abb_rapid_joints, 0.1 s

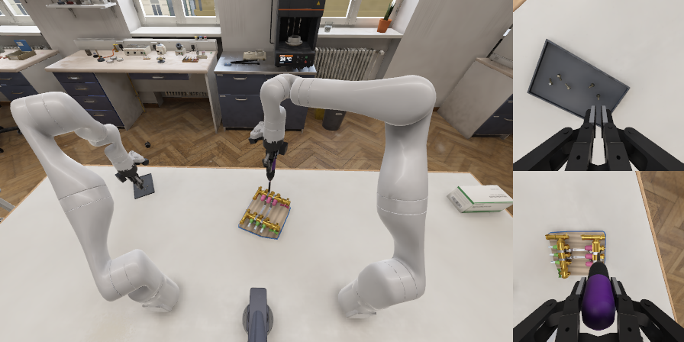R joints 12 35 -39 75 22 77 15, 486 -42 256, 0 0 -100, 91 -42 0, 35. L joints -32 46 -1 86 1 47 62, 520 606 56, 0 0 -100, -53 -85 0, 7. Camera -80 2 826, 68 2 -73, 3 -100 0
T_ROB_R: MoveAbsJ [12.1,35.5,-39.3,74.6,21.9,77.4,14.7], vmax, fine, tool0;
T_ROB_R: g_MoveTo 34.9;
T_ROB_L: MoveAbsJ [-31.8,46.3,-1.0,86.3,0.8,47.3,62.4], vmax, fine, tool0;
T_ROB_L: g_MoveTo 6.7;

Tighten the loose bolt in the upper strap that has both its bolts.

T_ROB_R: MoveAbsJ [11.8,36.1,-39.1,73.6,22.1,77.8,15.4], vmax, fine, tool0;
T_ROB_R: g_MoveTo 0.0;
T_ROB_L: g_MoveTo 8.3;
